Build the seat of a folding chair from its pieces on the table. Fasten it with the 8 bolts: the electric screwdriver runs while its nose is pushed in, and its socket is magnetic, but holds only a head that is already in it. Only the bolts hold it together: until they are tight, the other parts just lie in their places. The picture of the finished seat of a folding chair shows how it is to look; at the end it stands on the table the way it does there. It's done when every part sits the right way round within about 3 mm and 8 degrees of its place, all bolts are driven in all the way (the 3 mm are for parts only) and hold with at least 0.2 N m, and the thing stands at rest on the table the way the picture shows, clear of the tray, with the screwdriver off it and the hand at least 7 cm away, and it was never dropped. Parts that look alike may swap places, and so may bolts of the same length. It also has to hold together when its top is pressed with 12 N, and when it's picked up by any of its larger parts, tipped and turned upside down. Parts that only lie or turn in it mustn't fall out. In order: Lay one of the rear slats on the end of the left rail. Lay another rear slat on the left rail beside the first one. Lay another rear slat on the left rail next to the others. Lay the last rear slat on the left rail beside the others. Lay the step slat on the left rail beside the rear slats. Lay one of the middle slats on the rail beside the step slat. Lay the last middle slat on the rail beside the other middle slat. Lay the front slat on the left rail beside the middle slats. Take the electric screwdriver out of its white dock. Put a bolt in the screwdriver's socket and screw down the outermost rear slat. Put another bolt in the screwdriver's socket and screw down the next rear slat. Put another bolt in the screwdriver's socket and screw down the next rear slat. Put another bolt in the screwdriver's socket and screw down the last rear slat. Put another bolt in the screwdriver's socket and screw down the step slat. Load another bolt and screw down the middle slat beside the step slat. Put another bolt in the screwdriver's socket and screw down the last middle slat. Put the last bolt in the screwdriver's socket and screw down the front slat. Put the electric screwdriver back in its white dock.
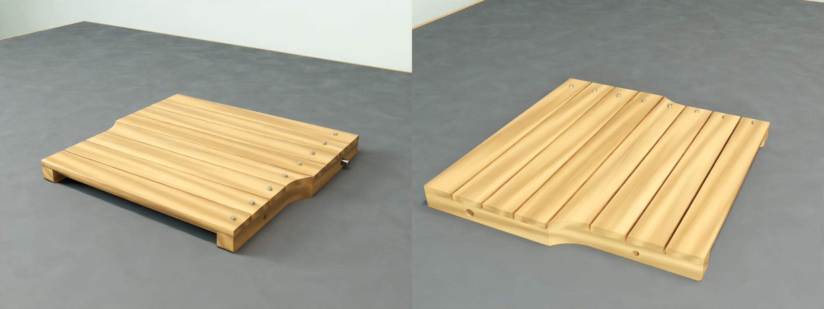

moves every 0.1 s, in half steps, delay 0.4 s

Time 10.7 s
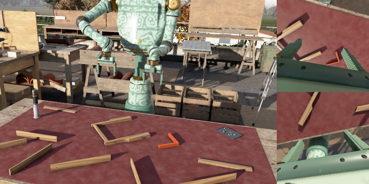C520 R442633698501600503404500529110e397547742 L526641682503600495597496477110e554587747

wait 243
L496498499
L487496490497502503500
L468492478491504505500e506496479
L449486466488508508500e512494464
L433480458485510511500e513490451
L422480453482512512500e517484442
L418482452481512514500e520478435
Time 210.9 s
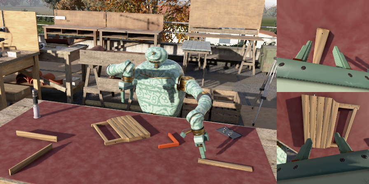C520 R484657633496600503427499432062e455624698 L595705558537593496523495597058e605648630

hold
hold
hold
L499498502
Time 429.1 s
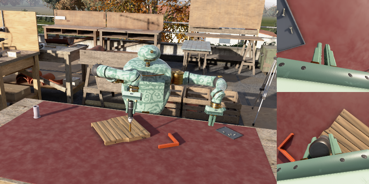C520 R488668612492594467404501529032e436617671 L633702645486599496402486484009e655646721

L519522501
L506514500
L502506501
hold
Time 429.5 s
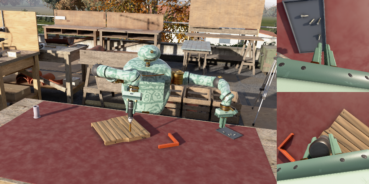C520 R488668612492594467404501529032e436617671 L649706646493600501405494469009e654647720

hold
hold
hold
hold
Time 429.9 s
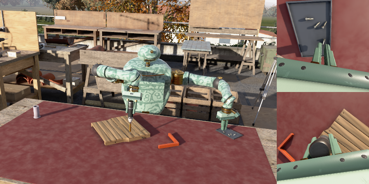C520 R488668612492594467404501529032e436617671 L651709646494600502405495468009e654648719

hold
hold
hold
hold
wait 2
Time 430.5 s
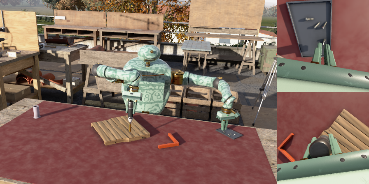C520 R488668612492594467404501529032e436617671 L651709646495600502405495468009e654648719

hold
hold
hold
hold
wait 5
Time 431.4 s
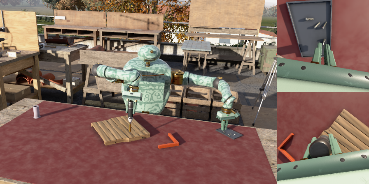C520 R488668612492594467404501529032e436617671 L651709646495600502405495468009e654648719

hold
hold
hold
L499500502
R499500502 L499502502
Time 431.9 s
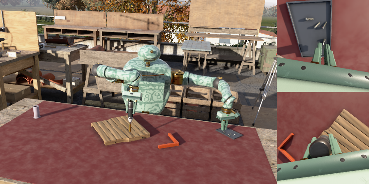C520 R488668612492594467404501529032e436617671 L651709646495600502405495468009e654648719

R501504503 L499506502
R501508503 L499510502
R499508502 L500512500
R499508502 L500512500
R500506500 L497508501
R500504500
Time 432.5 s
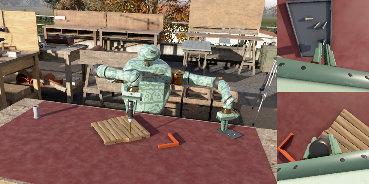C520 R488669612492594467404501529032e436618671 L651710646495600502405496468009e654648719

R499502502 L499500502
hold
hold
hold
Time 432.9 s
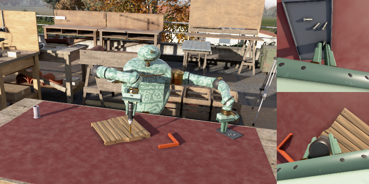C520 R488671612492594468404501529032e436619671 L651712646495600502405496468009e654648719

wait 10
L499498502501500498503
R499498502 L499498502501500498503
R499502502 L499498502500500500495
R499506502 L502500501
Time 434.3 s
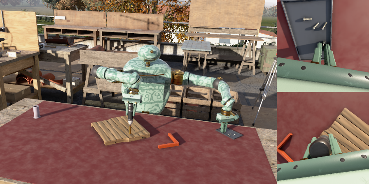C520 R488672612492594467404501529032e436619671 L651713646495600502405495468009e654649719

R499508502 L502504501
R499510502
R499512502
R499512502
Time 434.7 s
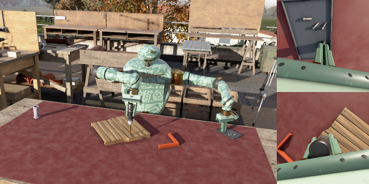C520 R488673612492594467404502529032e436620671 L651713646495600502405496468003e654649719

hold
hold
L500502500500500500495
hold
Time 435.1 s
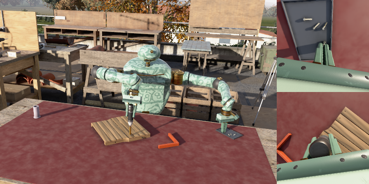C520 R488674612492594467404502529032e435621670 L651713646495600502405496468003e654649719

hold
R500508500
hold
hold
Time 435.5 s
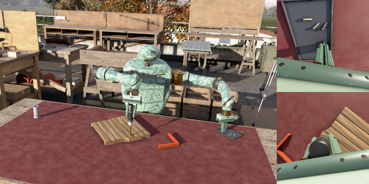C520 R488674612492594467404502529032e435621670 L651713646495600502405496468001e654649719

hold
hold
hold
hold
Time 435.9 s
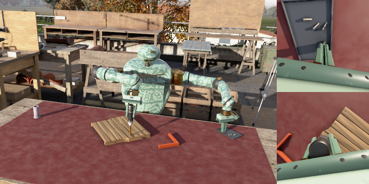C520 R488674612492594467404502529032e435621670 L651713646495600502405496468001e654649719

hold
hold
hold
hold
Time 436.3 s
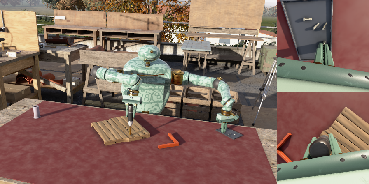C520 R488674612492594467404502529032e435621670 L651713646495600502405496468001e654649719

hold
hold
hold
hold
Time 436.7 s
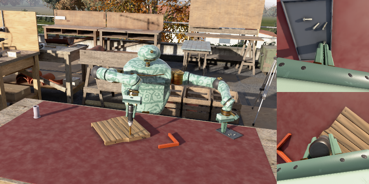C520 R488674612492594467404502529032e435621670 L651713646495600502405496468001e654649719

L500496500
R499508502 L500484500
R499508502 L492470499499502502500
R497510501 L479460498497506503500
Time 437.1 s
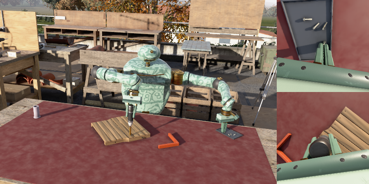C520 R488674612492594467404502529032e435621670 L651713646495600502405496468001e654649719

L455464495493512506500e501484503
R499508502e497514497 L427476494492518510500
L406488492488524513500
R500510500 L396496490488528514500
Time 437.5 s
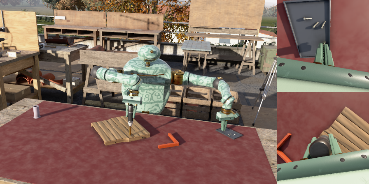C520 R488675612492594467404502529032e435621670 L649707645494600501405495470001e654647719

L390496488485530516500
L391494486483528515500
R497508501 L391494486483528515500
L389496487481528514500
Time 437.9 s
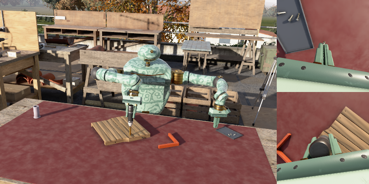C520 R488675612491594467404501529032e435622670 L626704643484599494402484491001e654646719

L390498488480528513500e491504475
L391498493480528513500
R500508500 L390498494480526511500
L389498492478526511500
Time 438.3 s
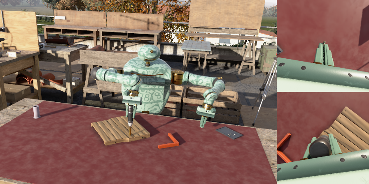C520 R488675612492594467404502529032e435622670 L605703640474596486404475511001e652648714

L390496488477526510500
L392492489477526510500
R499508502 L392492489475524509500e469512455
L390492488473524508500
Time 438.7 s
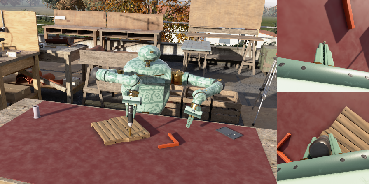C520 R488675612492594467404502529032e435623670 L581702638463590479410472534001e649650707

R499508502 L389494487473524508500
L389498485473522508500
L391494486473522508500
L392492489471522508500
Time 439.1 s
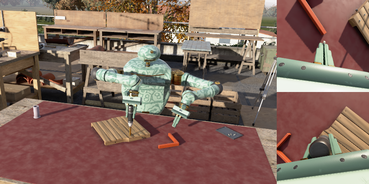C520 R488675612492594467404502528032e435623670 L557700635453583471421475555001e642653696

L393492491472520506500
L397494493472518506500
L414502493474514505500
L438510494481510503500
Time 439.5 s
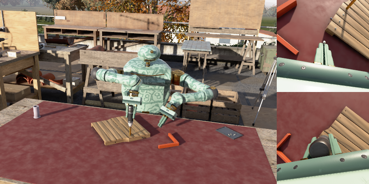C520 R488675612492594467404502529032e435623670 L530699632443573463434486574001e630659685

L464516494490506503500
L486522498
L498520499497502501500
L500514500
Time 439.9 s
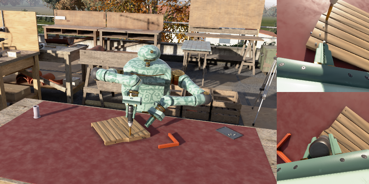C520 R488675612492594467404502529032e435623670 L514699631437566458442496581001e618665678

L500508500
L499504502
L499504502
hold
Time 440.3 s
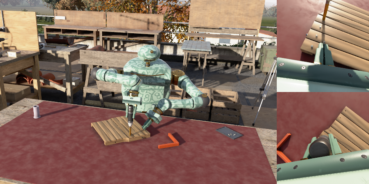C520 R488675612492594467404502529032e435623670 L512703630436564458443497582001e617669679

hold
hold
R500508500
hold
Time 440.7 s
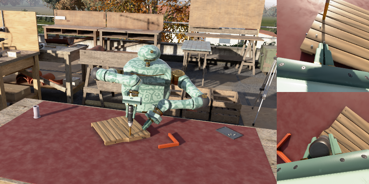C520 R488675612492594467404502529032e435623670 L512703631436564457443498582001e617669679

hold
hold
hold
hold
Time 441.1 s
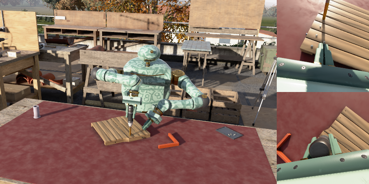C520 R488675612492594467404502529032e435623670 L512703631436564457443498582001e617669679

hold
hold
hold
hold
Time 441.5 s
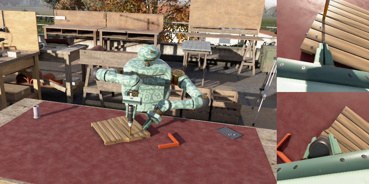C520 R488675612492594467404502529032e435623670 L512703631436564457443498582001e617669679

hold
hold
hold
hold
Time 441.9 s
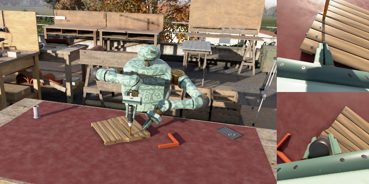C520 R488675612492594467404502529032e435623670 L512703631436564457443498582001e617669679

hold
hold
hold
hold
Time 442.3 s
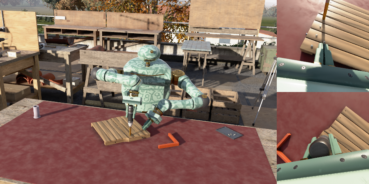C520 R488675612492594467404502529032e435623670 L512703631436564457443498582001e617669679

hold
hold
hold
hold
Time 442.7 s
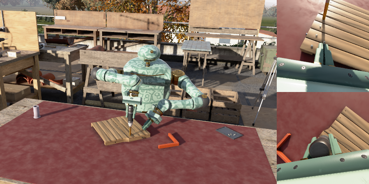C520 R488675612492594467404502529032e435623670 L512703631436564458443498582001e617669679

hold
hold
hold
R499504502
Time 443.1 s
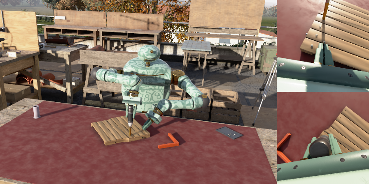C520 R488675612492594467404502529032e435623670 L512703631436564458443498582001e617669679

R499498502
R500488500
R498478499
R499464502502498494500
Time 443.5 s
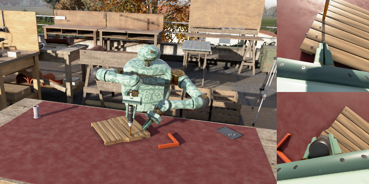C520 R488675612492594467404502529032e435623670 L512703631436564458443498582001e617669679

R501458507507496488500 L500502500
R503464510515496478500 L498498499
R506472513520494467500 L498494499
R506482517525492458500 L499488502
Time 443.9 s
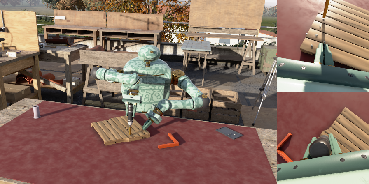C520 R488671612493594468404503528032e435621671 L512703631436564458443497582001e617669679

R509490521529490456500 L499484502
R510498517524492462500 L500488500
R512504513517494474500 L499492502
R509506510510498487500 L501494503
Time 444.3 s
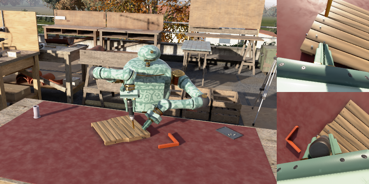C520 R489666615517597483406521526032e429623672 L512702631436564458443497582001e617668679

R507506509505500493500
hold
hold
hold
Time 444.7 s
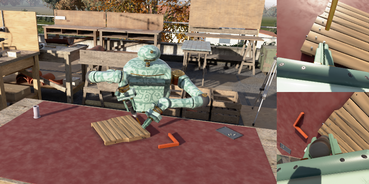C520 R492667617537593498410536526032e426630672 L512700631436564458443497582001e617667678

hold
hold
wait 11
R501500503
R505508504
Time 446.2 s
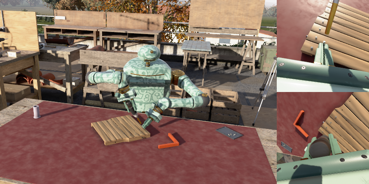C520 R492668618538593498411537526032e425630672 L512700630436564458443497582001e617667678

R506514507
R507516509
R507514509502502501500 L499498502
R506510507505510504500
R502506505511524509500
R500500504520540515500
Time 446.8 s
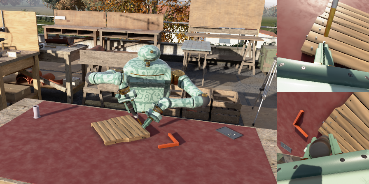C520 R493671619538593498411537526032e425632671 L512700630436564458443497582001e617667678

R498500506527552519500
R498500506528558522500
R498498506528560522500
R498498506529558520500
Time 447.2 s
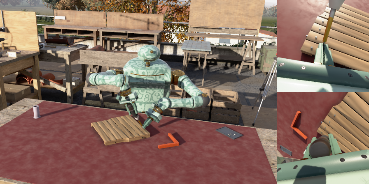C520 R494673620533594500413530540032e428631670 L512700631436564458443497582001e617667678

R498498506529558520500
R500498506528558522500
R500496506525552519500 L499496502
R500496506518540514500
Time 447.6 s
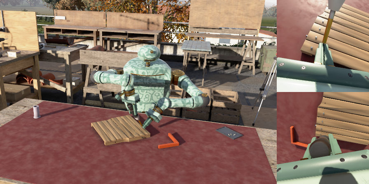C520 R494673623519598509437505577032e438626668 L512700631436564458443497582001e617667678

R500498504511526509500
R501498503505512504500
hold
hold
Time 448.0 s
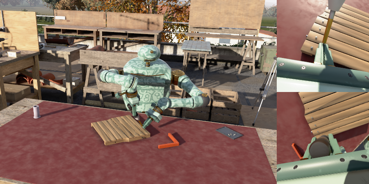C520 R495672625510596524477479595032e448624666 L512700631436565458443497582001e617667678

hold
hold
hold
hold
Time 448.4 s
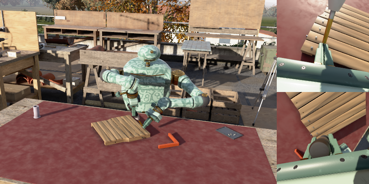C520 R495671625510596526483476595032e450624666 L512700631436565458443497582001e617667678

hold
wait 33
L499500502500500500514
L499500502500500500512
hold
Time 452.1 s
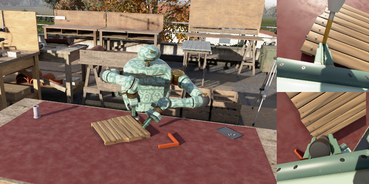C520 R495672625510596526482476595032e450624666 L512700631436564458443497582001e617667678

L502498501
L503496503
L506492507
R499496502 L515488510502498501500
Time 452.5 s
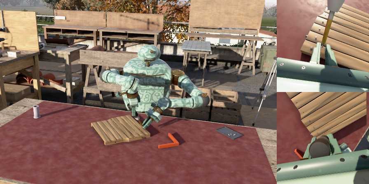C520 R495672625510596526483476596032e450624666 L512700631436564458443497582013e617667678

R494494498497500503500 L530482512507492503503
R489490491492498510500 L547480512516486504500
R477482482483494521500 L562486512527478509496
R466476471475492531500 L576492509536468512500
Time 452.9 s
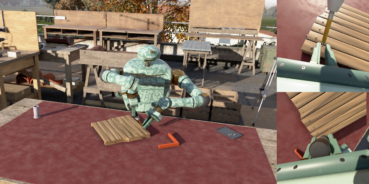C520 R495672625510596526482476596032e450624666 L513699632436565458443496582013e619666679

R457472463469492539500 L587498505543458515500
R452472459468490541500 L588502501548454515500
R460480466471492534500 L589502499550452516500
R474492479479494524500 L589502499550448516500
